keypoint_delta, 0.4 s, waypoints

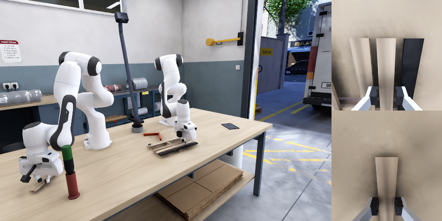R -615 533 833, 0 100 0, -100 0 8, 25. L 115 517 1234, 4 100 3, 56 0 -83, 28. Camera 1316, -1 23 97, 100 3 0

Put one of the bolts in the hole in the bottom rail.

R545441513468499509519498510 L539457519488502519507497511
